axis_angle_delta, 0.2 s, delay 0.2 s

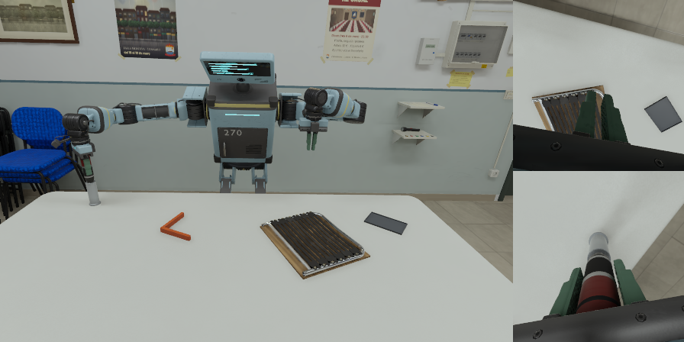R 458 -651 161, -1 0 -100, -72 -69 0, 41. L 437 298 275, 0 0 -100, 0 100 0, 9. Base. Camera 1627 44 654, -92 2 -38, 1 100 2

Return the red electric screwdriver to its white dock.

right position: 0.0 0.0 0.2; rotation: -0.16 -0.99 -0.06 0.1; gripper: 6.2
left position: 0.0 0.0 0.1; rotation: -0.41 -0.91 -0.01 0.1; gripper: 1.0
base: 0.0 0.0 0.0
